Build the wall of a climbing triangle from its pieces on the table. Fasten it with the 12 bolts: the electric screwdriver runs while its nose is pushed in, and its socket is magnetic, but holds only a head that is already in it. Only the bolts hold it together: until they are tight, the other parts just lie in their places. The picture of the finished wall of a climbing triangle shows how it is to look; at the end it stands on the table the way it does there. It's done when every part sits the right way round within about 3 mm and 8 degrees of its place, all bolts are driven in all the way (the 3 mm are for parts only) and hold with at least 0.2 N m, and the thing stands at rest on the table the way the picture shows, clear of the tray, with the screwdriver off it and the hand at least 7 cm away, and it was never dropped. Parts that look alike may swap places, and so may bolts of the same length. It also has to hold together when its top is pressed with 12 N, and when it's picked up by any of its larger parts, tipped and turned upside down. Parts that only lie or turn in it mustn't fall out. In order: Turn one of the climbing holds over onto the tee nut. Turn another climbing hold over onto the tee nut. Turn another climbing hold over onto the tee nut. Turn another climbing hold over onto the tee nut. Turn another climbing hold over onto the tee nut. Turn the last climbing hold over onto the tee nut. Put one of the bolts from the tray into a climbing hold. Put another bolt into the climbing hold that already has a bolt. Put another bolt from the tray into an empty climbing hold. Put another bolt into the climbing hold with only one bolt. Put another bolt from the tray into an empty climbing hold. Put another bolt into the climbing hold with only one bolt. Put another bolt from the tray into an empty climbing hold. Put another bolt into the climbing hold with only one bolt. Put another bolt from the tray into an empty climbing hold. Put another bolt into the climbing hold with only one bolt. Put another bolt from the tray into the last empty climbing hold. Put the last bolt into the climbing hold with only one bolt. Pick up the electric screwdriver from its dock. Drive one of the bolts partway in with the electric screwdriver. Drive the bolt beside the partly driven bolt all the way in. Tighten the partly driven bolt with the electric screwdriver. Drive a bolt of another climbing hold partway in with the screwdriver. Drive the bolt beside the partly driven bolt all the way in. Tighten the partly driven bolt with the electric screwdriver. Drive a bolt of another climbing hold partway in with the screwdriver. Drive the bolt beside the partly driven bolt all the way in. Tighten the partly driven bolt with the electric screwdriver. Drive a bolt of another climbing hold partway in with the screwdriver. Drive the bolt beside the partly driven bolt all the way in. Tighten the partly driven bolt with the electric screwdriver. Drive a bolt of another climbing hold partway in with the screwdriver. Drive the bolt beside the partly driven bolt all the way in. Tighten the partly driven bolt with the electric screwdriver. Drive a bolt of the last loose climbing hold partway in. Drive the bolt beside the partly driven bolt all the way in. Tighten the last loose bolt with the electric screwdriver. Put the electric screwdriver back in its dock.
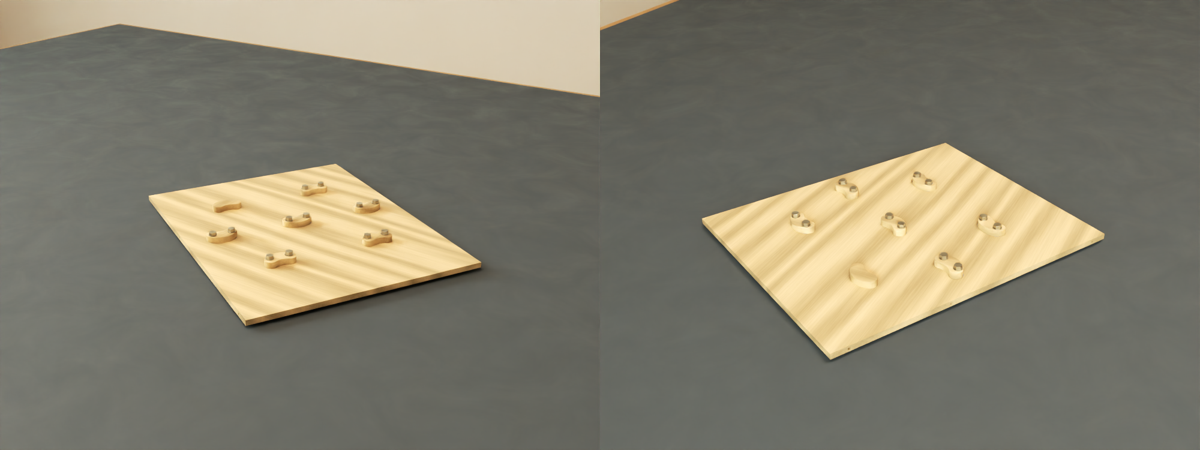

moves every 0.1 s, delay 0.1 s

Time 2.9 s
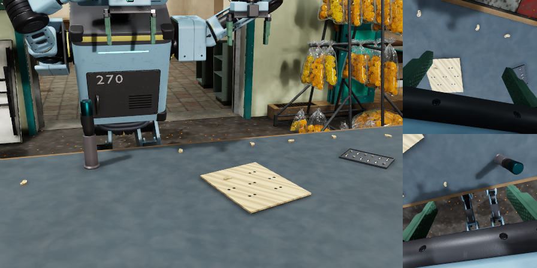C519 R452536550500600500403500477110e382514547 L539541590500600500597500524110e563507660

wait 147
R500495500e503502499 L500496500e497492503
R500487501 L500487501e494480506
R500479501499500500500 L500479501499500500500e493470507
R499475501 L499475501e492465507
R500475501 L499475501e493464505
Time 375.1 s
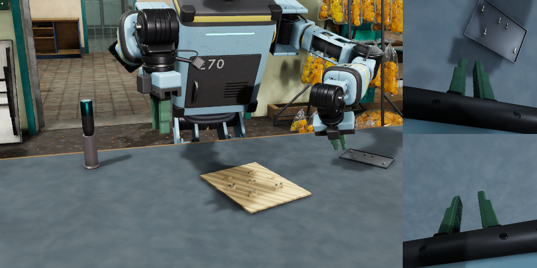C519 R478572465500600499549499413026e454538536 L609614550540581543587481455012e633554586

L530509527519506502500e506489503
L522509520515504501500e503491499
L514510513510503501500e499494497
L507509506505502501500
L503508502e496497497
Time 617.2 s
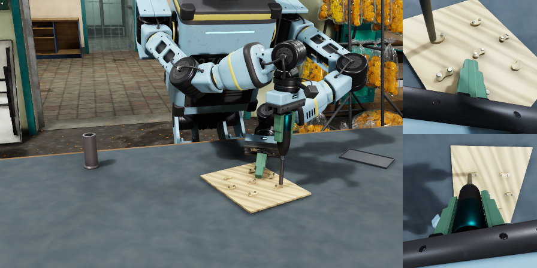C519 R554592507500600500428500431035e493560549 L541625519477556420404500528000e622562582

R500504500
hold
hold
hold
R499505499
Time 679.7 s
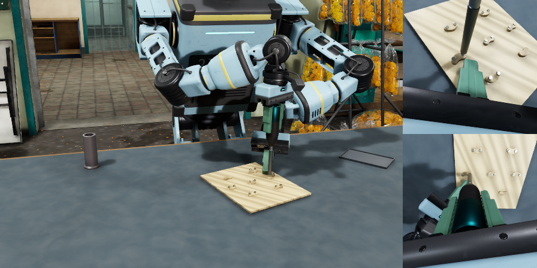C519 R549590521499600501428500431035e482564545 L547625526477558422404500528000e629565588

R500496499
R500494499
R501494498
R502495497
R502497496
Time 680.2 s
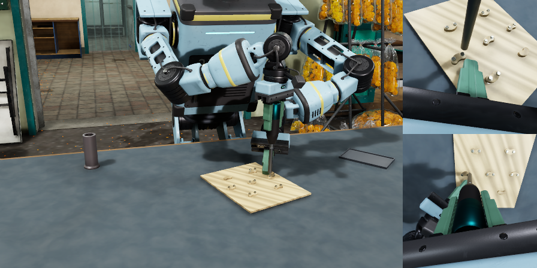C519 R549588520499600500428500431035e483562545 L547625526477558422404500528000e629565588

R501498497
hold
hold
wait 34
R501501502
R501502504
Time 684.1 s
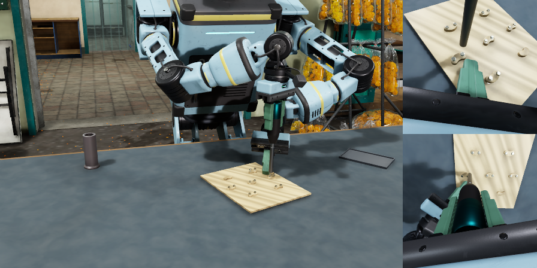C519 R549588519499600500428500431035e483562545 L547625526477558422404500528000e629565588

R501503505
R500503504
R500502503
R500501502
hold
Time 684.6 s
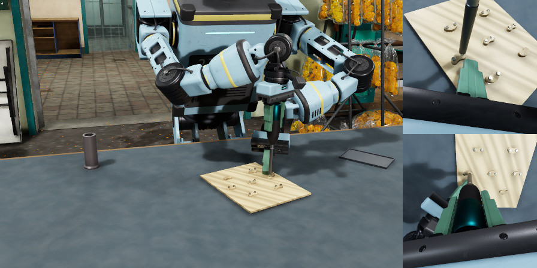C519 R550590522499600500428500431035e483564546 L547625526477558422404500528000e629565588

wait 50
R500500499
R500501499
R500502500
R500502500
hold
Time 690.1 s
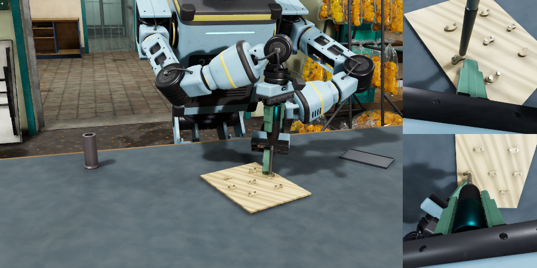C519 R550590522499600500428500431035e483564546 L547625526477558422404500528000e629565588

R501501499
hold
R501501500
R500501500500500499500 L501507501
hold
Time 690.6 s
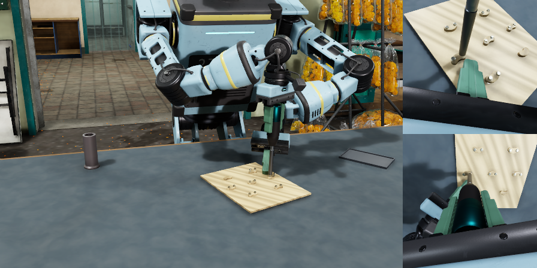C519 R550591521499600500428499431035e483564546 L547625526477558422404500528000e629565588

L501506501
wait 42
R501500500
R501499500
hold
hold
hold
hold
hold
hold
hold
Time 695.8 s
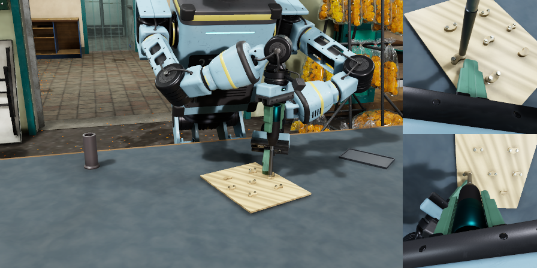C519 R550590522499600500428499431035e483564546 L547625526477558422404500528000e629565588

hold
R500499500
hold
hold
hold
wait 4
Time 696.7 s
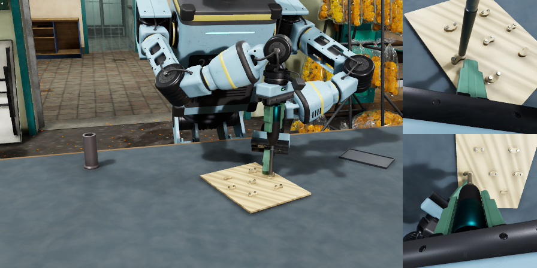C519 R550590522499600500428500431035e483564546 L547625526477558422404500528000e629565588

hold
hold
hold
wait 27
R500499499
R500500498
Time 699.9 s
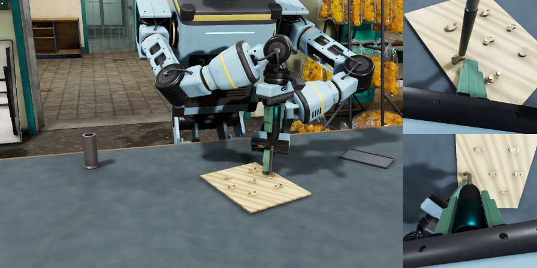C519 R550590522499600500428500431035e483564546 L547625526477558422404500528000e629565588

R499500498
hold
R499500499 L501507501
R499499498
L501506501
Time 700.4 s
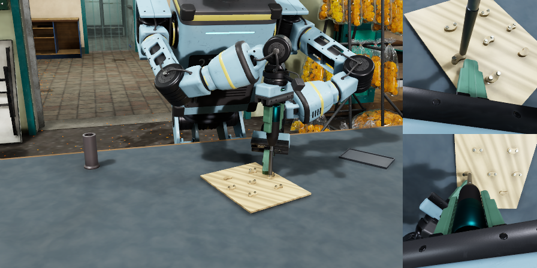C519 R549591521499600500428500431035e483564546 L547625526477558421404500528000e629565588

hold
hold
hold
hold
hold
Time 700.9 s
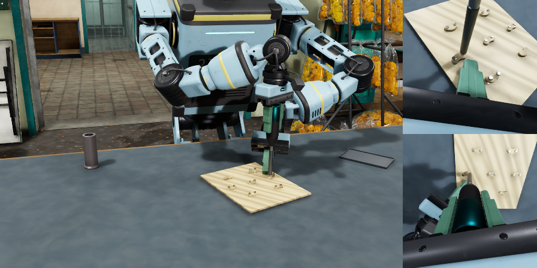C519 R549590521499600500428500431035e482564546 L547625526477558422404500528000e629565588

hold
hold
hold
hold
hold
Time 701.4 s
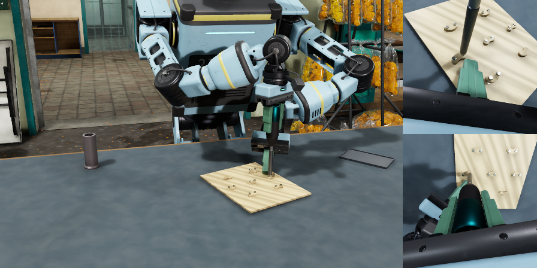C519 R549590521499600500428500431035e482564546 L547625526477558422404500528000e629565588

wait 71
R500498500
R501498500
R502498501
hold
R500499501
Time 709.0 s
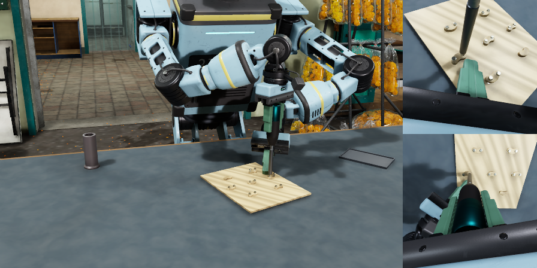C519 R549590521499600500428500431035e483564546 L547625526477558422404500528000e629565588

R500500500
R500501500
R500501500
R500501500
hold
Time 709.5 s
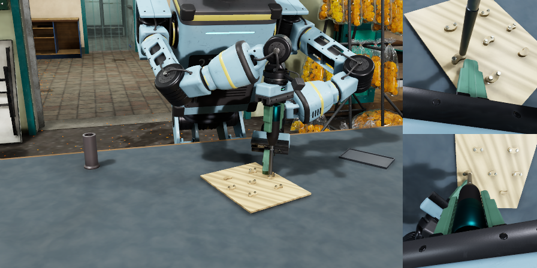C519 R549590521499600500428500431035e483564546 L547625526477558422404500528000e629565588

hold
hold
hold
hold
hold
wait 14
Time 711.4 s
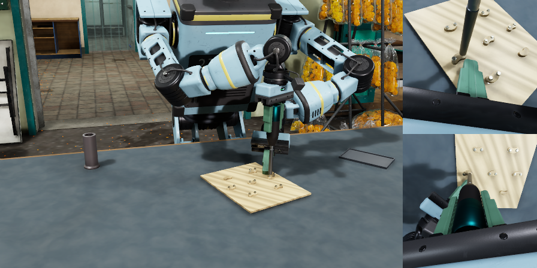C519 R549590521499600500428500431035e483564546 L547625526477558422404500528000e629565588

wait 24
R500499499
R500498499
R500496499
R501495500
R501495498
R500496496
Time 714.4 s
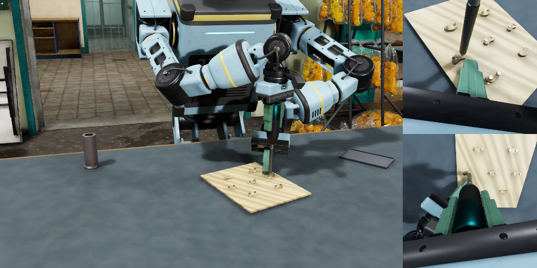C519 R550589521499600500428500431035e483564546 L547625526477558422404500528000e629565588

R500497495
R500497495
hold
hold
hold
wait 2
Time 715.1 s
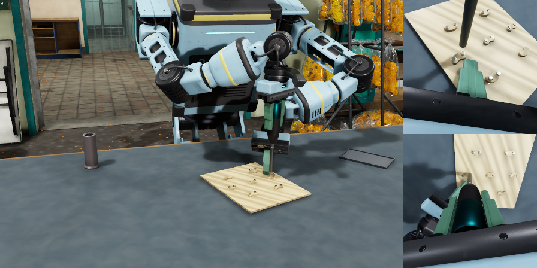C519 R549588519499600500428500431035e483562545 L547625526477558422404500528000e629565588

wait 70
R500500500
R500502501
R500503503
R500503503
R500502502
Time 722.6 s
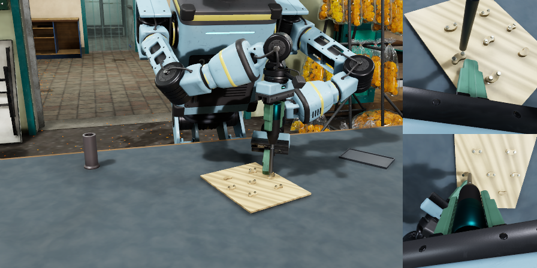C519 R549589521499600500428500431035e483563546 L547625526477558422404500528000e629565588

R500501502
R500501501
R500500500
hold
hold
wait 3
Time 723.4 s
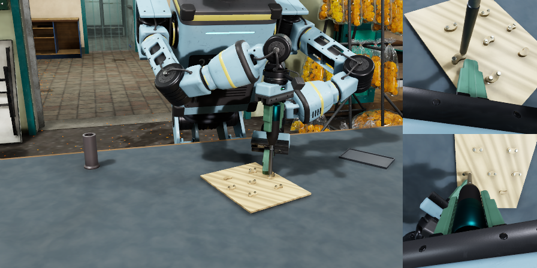C519 R549590521499600500428500431035e483564546 L547625526477558422404500528000e629565588

hold
hold
R500500500
R500501500
hold
R500501500
R500501500
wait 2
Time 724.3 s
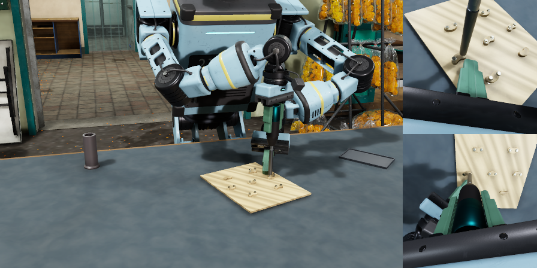C519 R549591521499600500428500431035e483565546 L547625526477558422404500528000e629565588

hold
hold
hold
hold
hold
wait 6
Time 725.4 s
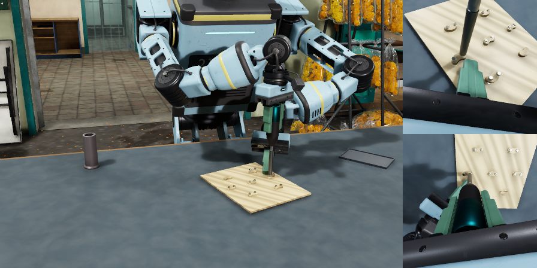C519 R549591521500600500428500431035e483565546 L547625526477558422404500528000e629565588

hold
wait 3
R500500499
hold
hold
R499500498
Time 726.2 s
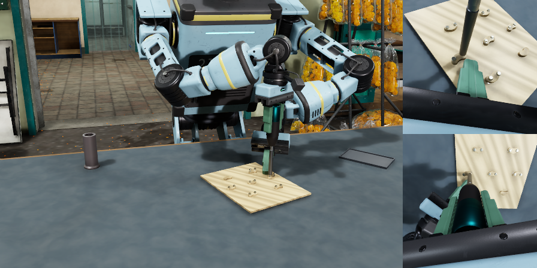C519 R549591521500600500428500431035e483565546 L547625526477558422404500528000e629565588

hold
hold
R500500499
hold
R500499499
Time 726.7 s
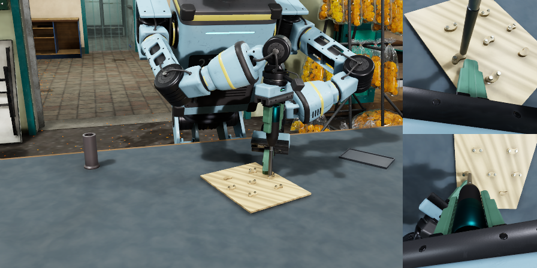C519 R549591521500600500428500431035e482564546 L547625526477558422404500528000e629565588

R500499499
hold
hold
hold
hold
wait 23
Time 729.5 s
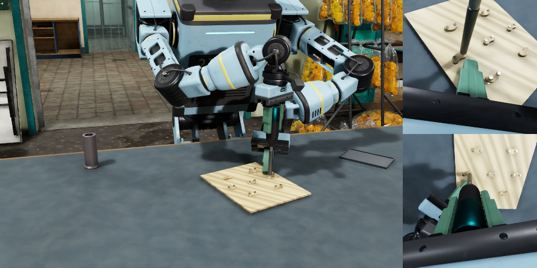C519 R549591521500600500428500431035e482564546 L547625526477558422404500528000e629565588

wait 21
R500500500
R500502500
R500504500
R500505500
hold
L500507501
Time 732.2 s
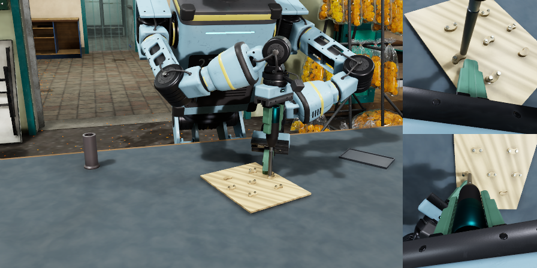C519 R549591521500600500428500431035e482565546 L547625526477558422404500528000e629565588

hold
R500504499
hold
R500504499
hold
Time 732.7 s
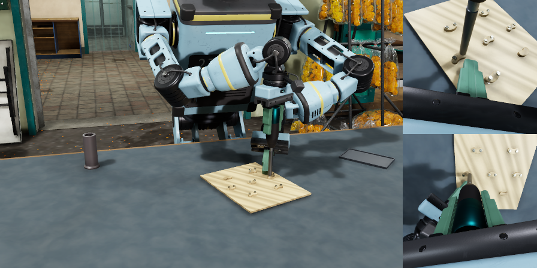C519 R549592521500600500428500431035e482565546 L547625526477557421404500528000e629565588

R500505500
hold
R500504499
hold
hold
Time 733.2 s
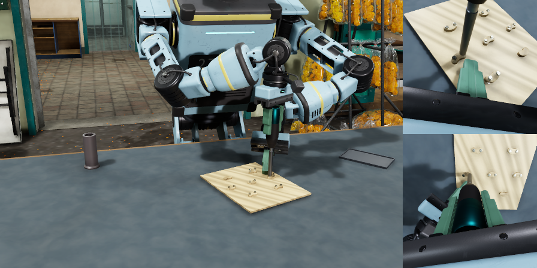C519 R549592521500600500428500431035e482565546 L547625526477557421404500528000e629565588

hold
hold
hold
hold
hold
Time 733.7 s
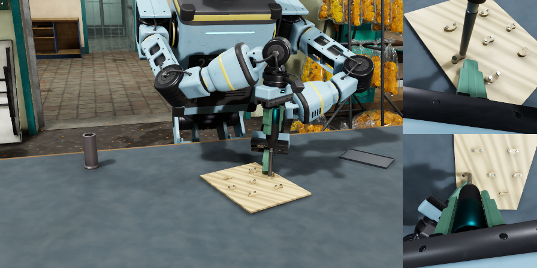C519 R549592521499600500428500431035e482565546 L547625526477557421404500528000e629565588

hold
R500502500
R500500500
R500496499
R501492499 L501506501
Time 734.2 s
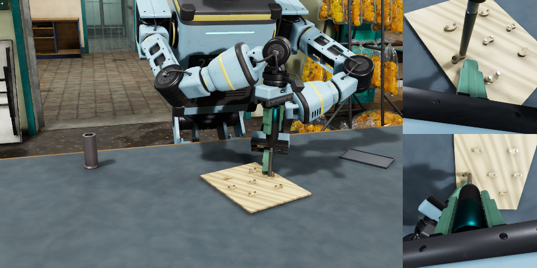C519 R549592521499600500428500431035e482565546 L547625526477557421404500528000e629565588

R503488499e501488496
R504489498
R504493497e501488496 L501506501
R503497499
R501498499e499494497
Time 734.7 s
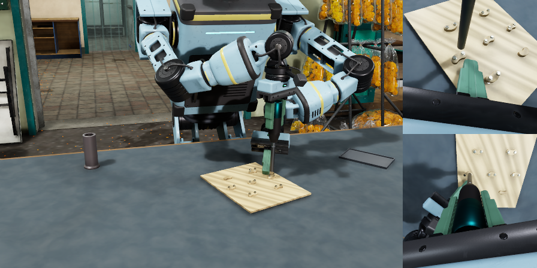C519 R551588520499600500428500431035e483560544 L547625526477558422404500528000e629565588

hold
hold
hold
hold
hold
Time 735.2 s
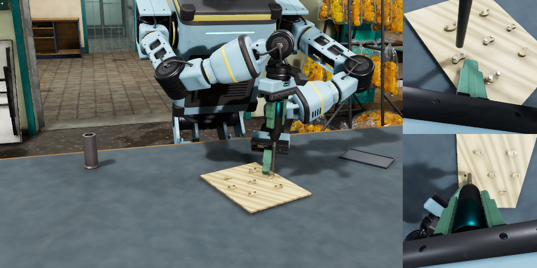C519 R551587520499600500428500431035e483559544 L547625526477558422404500528000e629565588

hold
hold
hold
hold
hold
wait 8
